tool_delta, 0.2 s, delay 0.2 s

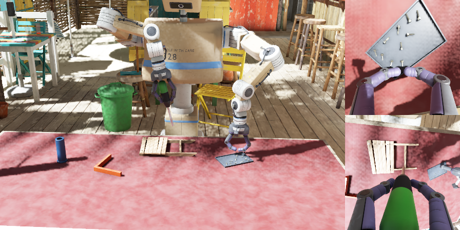R -26 563 1593, 20 98 -1, 98 -20 -5, 28, tips 0 -23 146, 0 22 146. L 307 801 1541, 0 100 0, -96 0 29, 5, tips 0 11 130, 0 -11 131. Base. Camera 828, 0 37 93, 100 0 0

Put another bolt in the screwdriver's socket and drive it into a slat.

R500500499500500500485t500527489i500459475 L501500518500500501500t500501500i500500501 B500500500
